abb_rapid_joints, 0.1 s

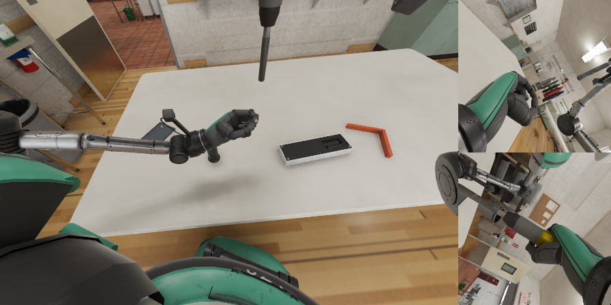R joints 78 13 -31 103 97 -65 -100, 448 121 510, 56 81 -14, -82 56 -3, 0, tips 35 63 103, 20 36 70, 6 35 69, -9 32 63, -23 32 59. L joints 75 74 -104 125 64 37 96, 411 64 235, -9 -96 26, -100 9 0, 0, tips 18 -39 106, 19 -52 108, 7 -44 70, -10 -41 63, -21 -40 57. Torso joints 217. Base. Head 20 46. Camera 142 28 496, 53 24 -81, 34 -94 -5
T_ROB_R: MoveAbsJ [78.0,12.5,-31.2,103.4,97.3,-65.1,-100.1], vmax, fine, tool0;
T_ROB_R: g_MoveTo 0.0;
T_ROB_R: Set_thumb [35.3,63.1,103.0];
T_ROB_R: Set_index [19.6,35.8,70.4];
T_ROB_R: Set_middle [5.7,35.4,68.9];
T_ROB_R: Set_ring [-9.2,32.1,63.0];
T_ROB_R: Set_little [-22.7,32.2,58.8];
T_ROB_L: MoveAbsJ [75.2,73.6,-104.2,125.4,64.1,37.1,96.2], vmax, fine, tool0;
T_ROB_L: g_MoveTo 0.0;
T_ROB_L: Set_thumb [17.9,-39.2,106.1];
T_ROB_L: Set_index [19.1,-51.9,107.8];
T_ROB_L: Set_middle [6.8,-43.7,70.4];
T_ROB_L: Set_ring [-9.6,-41.0,62.6];
T_ROB_L: Set_little [-21.2,-39.6,56.9];
Set_torso [216.9];
Set_base [0.0,0.0,0.0];
Set_head [19.9,46.0];

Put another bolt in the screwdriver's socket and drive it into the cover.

T_ROB_R: MoveAbsJ [78.3,12.6,-31.3,103.3,97.4,-65.3,-99.8], vmax, fine, tool0;
T_ROB_R: Set_thumb [33.3,68.3,99.9];
T_ROB_R: Set_index [21.5,44.0,55.5];
T_ROB_R: Set_middle [4.6,45.3,56.8];
T_ROB_R: Set_ring [-10.7,43.2,54.2];
T_ROB_R: Set_little [-22.0,39.1,47.8];
T_ROB_L: MoveAbsJ [75.2,73.7,-104.2,125.4,64.1,37.1,96.1], vmax, fine, tool0;
T_ROB_L: Set_thumb [18.5,-41.0,105.9];
T_ROB_L: Set_index [19.0,-51.3,107.7];
T_ROB_L: Set_middle [6.7,-43.8,70.4];
T_ROB_L: Set_ring [-9.6,-41.2,62.5];
T_ROB_L: Set_little [-20.5,-39.8,57.5];
